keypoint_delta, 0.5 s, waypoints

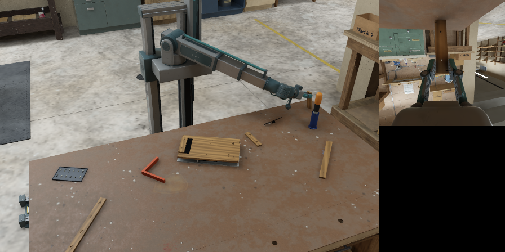R 682 1095 1913, 78 40 48, -53 0 85, 28. Base. Camera 1209, -1 56 83, 100 2 0

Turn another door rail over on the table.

R502472502424601463432601450
